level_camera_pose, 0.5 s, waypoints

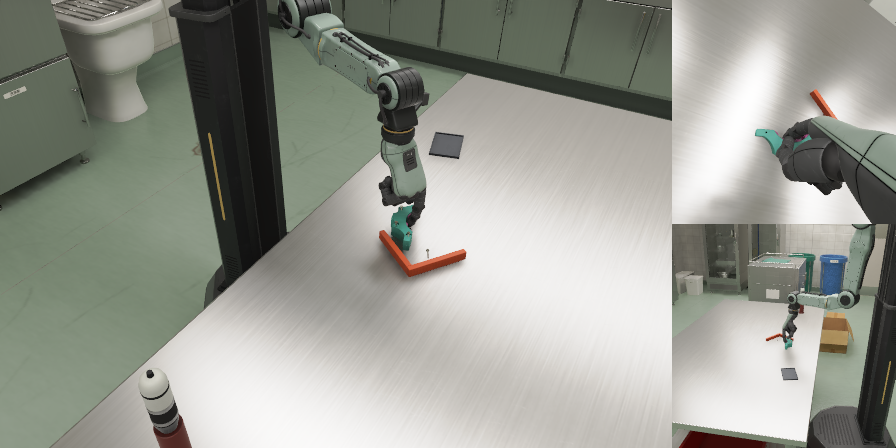R 102 723 999, -39 83 40, 52 56 -65, 0, tips 41 93 113, 37 133 145, 7 49 77, -13 46 71. Base. Camera 1542, -1 63 78, 100 1 0
R526681500461583540552556435000t500500500i500500500m500500500r500500500 B500500500

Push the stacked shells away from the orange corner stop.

R527671498461582541551556435000t500500501i500499501
